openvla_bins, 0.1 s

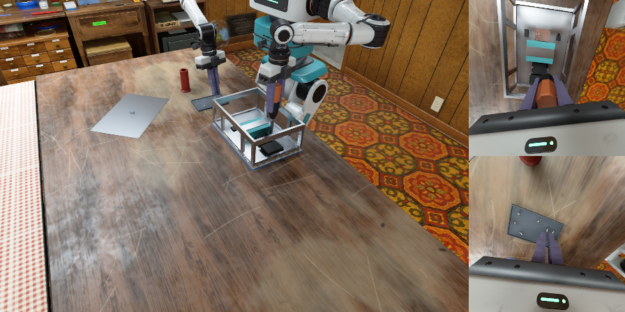R -83 -291 1450, 13 85 51, 76 -41 49, 7. L 138 -174 1126, -1 76 65, 72 -45 53, 34. Base. Camera 1522, 0 -76 -65

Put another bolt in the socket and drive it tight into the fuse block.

128 131 130 128 128 128 17 128 128 128 128 128 128 47 128 128 128
